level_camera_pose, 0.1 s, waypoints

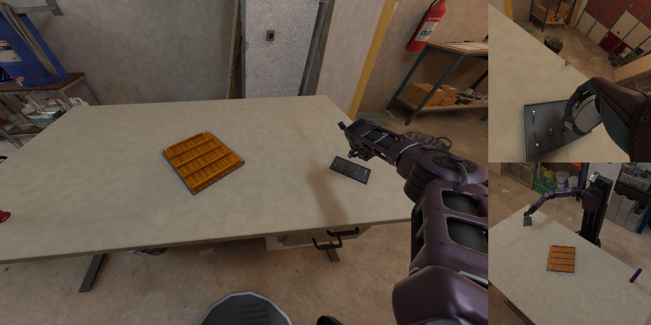R 452 480 499, -3 98 17, 99 0 16, 0, tips 15 34 90, 16 45 91, 6 37 56, -8 35 50, -18 34 46. Base. Head -5 45. Camera 543, 0 71 70, 100 0 0
R613620375497598517599500516000t500500500i500500500m500500500r500500500l500500500 B500500500 E500500

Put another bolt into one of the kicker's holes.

R610619375499600506596499529000t500502499i500498499m500500499l500500499 E497499
